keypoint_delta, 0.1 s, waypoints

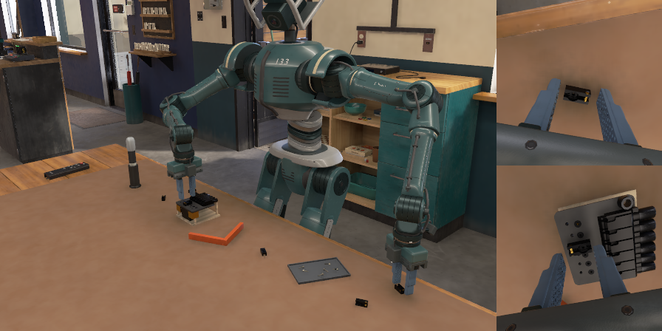R -225 630 1533, 0 100 0, 77 0 64, 33. L 373 702 1073, 0 100 1, 30 1 -95, 43. Base. Camera 722, -1 33 94, 100 3 0

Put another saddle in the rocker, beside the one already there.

R500497500501500500500499500 L500502500501501500499501499 B499500500
